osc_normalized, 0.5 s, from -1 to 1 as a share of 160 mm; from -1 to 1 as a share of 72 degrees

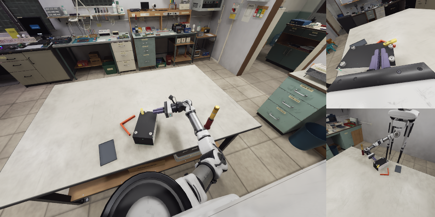R 754 -119 138, 26 93 -25, 96 -26 0, 6. Base. Head -17 47. Camera 247 -24 712, 66 -20 -73, -29 -96 0

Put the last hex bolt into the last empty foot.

[0.039, -0.011, -0.007, 0.000, 0.000, 0.000, 1.00, 0.000, 0.000, 0.000, 0.000, 0.000]
